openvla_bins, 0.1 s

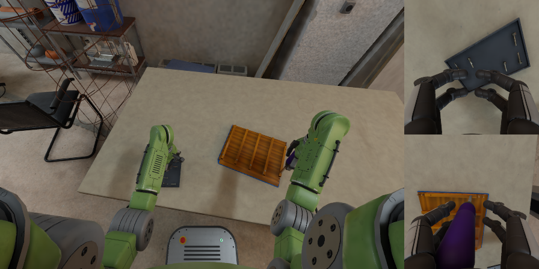R 383 116 714, 0 57 82, -34 77 -54, 51, tips 19 -37 147, 18 29 147, -18 29 147, -18 -31 147. L -160 141 841, -4 54 84, -52 71 -48, 11, tips 18 13 130, 18 -14 130, -18 -13 130, -18 13 130. Base. Head 0 56. Camera 1564, 0 -56 -83

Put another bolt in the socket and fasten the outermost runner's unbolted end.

128 128 128 129 128 128 90 128 130 128 128 128 128 128 128 128 128 128 128 128 128 128 128 128 128 23 128 128 128 128 128 128 128 128 128 128 128 128 128 128 128 128 128
